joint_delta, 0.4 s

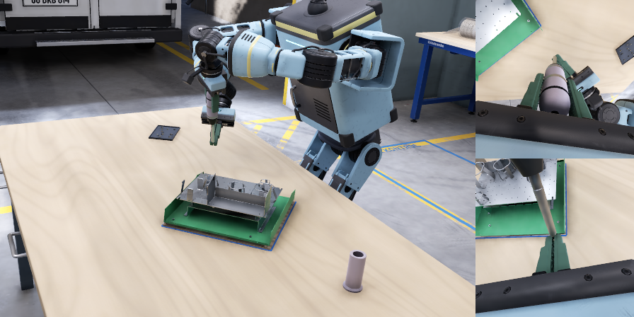R joints 105 23 -110 108 -149 36 63, 493 60 889, 43 62 -66, 82 -57 1, 2. L joints 117 30 -89 79 114 -89 48, 534 118 1039, -21 -30 -93, 0 -95 31, 36. Torso joints 446. Base. Camera 1231 1580 1546, -44 -81 -39, -89 46 6

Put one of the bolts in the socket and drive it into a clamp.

R499501502501496500501498 L494502499510496508505464 B500500500
